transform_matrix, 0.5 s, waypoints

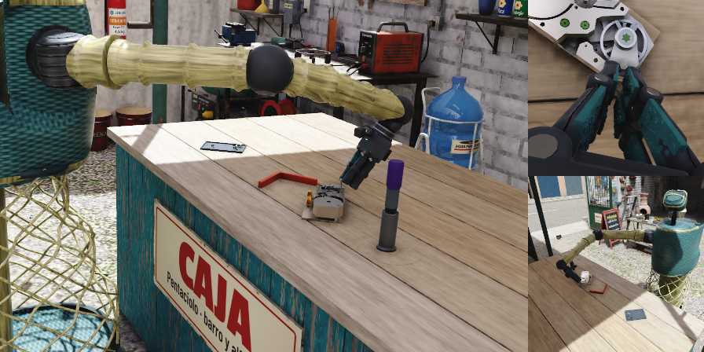R 787 -489 65, -49 15 -86, 30 95 -1, 8. Base. Camera -347 -1968 643, 48 83 -30, 87 -48 6
matrix: -0.821 0.297 -0.488 0.787 0.258 0.955 0.147 -0.489 0.509 -0.005 -0.861 0.065; gripper: 0.008
base: 0.000 0.000 0.000

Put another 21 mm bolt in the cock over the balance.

matrix: -0.821 0.297 -0.487 0.787 0.260 0.955 0.143 -0.489 0.508 -0.009 -0.862 0.060; gripper: 0.000
